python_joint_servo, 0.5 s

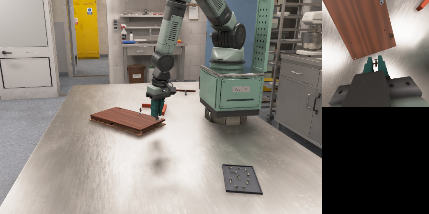R joints -40 46 -16 127 17 7 68, 349 104 78, 9 -13 -99, -83 -56 0, 17. Camera 513 1210 443, -16 -94 -29, -99 16 0
arm.servo_j([-0.700, 0.803, -0.275, 2.219, 0.295, 0.128, 1.187])
arm.gripper.move(0.017)

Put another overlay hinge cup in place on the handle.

arm.servo_j([-0.774, 0.832, -0.395, 2.215, 0.455, 0.212, 1.392])
arm.gripper.move(0.011)
